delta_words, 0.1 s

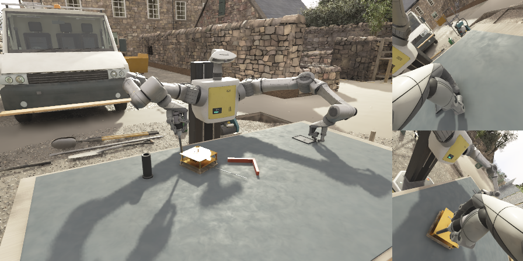R -77 368 1041, 15 98 -12, 73 -2 69, 20, tips 15 28 133, 27 64 136, 7 63 135, -11 47 60. L 712 542 1333, 0 100 0, 41 0 -91, 1, tips 18 -38 123, 19 -63 124, 7 -47 80, -11 -44 71. Base. Camera 549, 0 33 94, 100 1 0

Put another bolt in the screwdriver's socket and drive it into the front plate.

R up 1 tipaway 0 close 15t491527491i496482493m500495497r501499500 L left 1 down 1 tipaway 0 open 2t500500500i499497502m500500499r500500500 B500500500
